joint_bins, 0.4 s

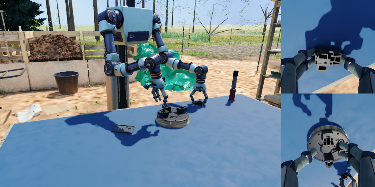R joints 15 11 95 25 -104 -154, 512 -242 901, 9 24 -97, -93 36 0, 50, tips 0 -34 145, 12 33 146, -12 33 146. L joints 24 -6 61 -5 -86 26, 543 185 779, 0 1 -100, -92 -40 0, 50, tips 0 34 145, 12 -34 146, -12 -34 146. Torso joints 796. Base. Camera 1095 -1095 1289, -62 72 -32, 76 65 0

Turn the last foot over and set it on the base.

130 135 128 170 128 145 128 128 123 128 128 133 128 128 134 128 124 128 150 139 109 134 73 128 128 128 128 128 128 128 128 128 128 128 128 128
